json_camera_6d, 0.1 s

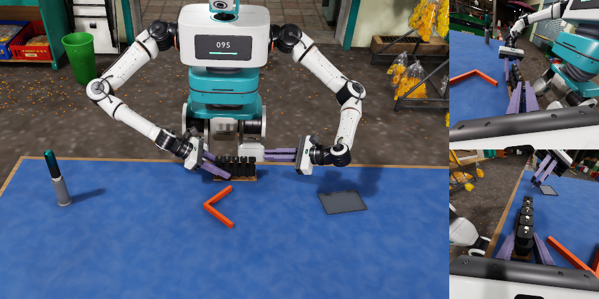R 7 79 1562, 83 44 34, -2 64 -77, 41. L 154 19 1487, -86 0 52, 25 -87 43, 8. Base. Camera 1082, 1 -77 -64
{"right": {"position": [0.007, 0.079, 1.562], "rotation": [0.555, -0.636, -0.537, -0.017, 0.636, -0.771], "gripper": 0.041}, "left": {"position": [0.154, 0.019, 1.487], "rotation": [-0.450, -0.495, -0.743, 0.252, -0.869, 0.426], "gripper": 0.008}, "base": [0.000, 0.000, 0.000]}

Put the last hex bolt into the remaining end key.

{"right": {"position": [0.008, 0.079, 1.562], "rotation": [0.555, -0.636, -0.537, -0.017, 0.636, -0.771], "gripper": 0.001}, "left": {"position": [0.130, 0.008, 1.494], "rotation": [-0.256, -0.742, -0.620, 0.402, -0.664, 0.630], "gripper": 0.000}, "base": [0.000, 0.000, 0.000]}
